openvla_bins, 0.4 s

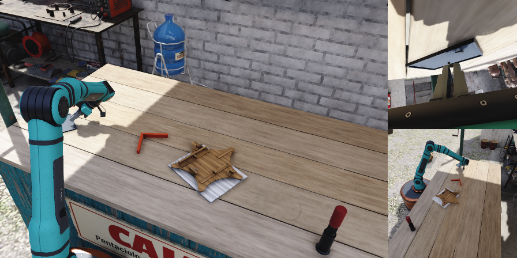R -609 -54 1582, -78 57 25, 19 60 -78, 6. Base. Camera 1732, 2 -79 -61

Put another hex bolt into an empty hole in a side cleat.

195 138 108 136 145 96 0 128 128 128
